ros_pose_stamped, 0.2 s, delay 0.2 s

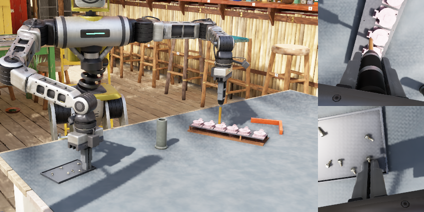R 514 -137 15, 0 0 -100, -51 86 0, 2. L 350 450 158, 0 0 -100, 70 -71 0, 30. Base. Camera 1734 -404 589, -88 37 -29, 38 92 2
right_pose: {position: {x: 0.5137, y: -0.1373, z: 0.0151}, orientation: {x: -0.265, y: 0.964, z: 0.000, w: 0.002}}
right_gripper: {position: 0.0017}
left_pose: {position: {x: 0.3497, y: 0.4500, z: 0.1577}, orientation: {x: -0.926, y: -0.378, z: 0.000, w: 0.002}}
left_gripper: {position: 0.0301}
base: {forward: 0.0000, left: 0.0000, turn_left: 0.000}

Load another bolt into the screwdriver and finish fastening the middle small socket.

right_pose: {position: {x: 0.5142, y: -0.1370, z: 0.0150}, orientation: {x: -0.265, y: 0.964, z: 0.000, w: 0.002}}
right_gripper: {position: 0.0000}
left_pose: {position: {x: 0.3490, y: 0.4508, z: 0.1514}, orientation: {x: -0.925, y: -0.379, z: -0.001, w: 0.002}}
left_gripper: {position: 0.0000}
base: {forward: -0.0001, left: 0.0000, turn_left: 0.000}
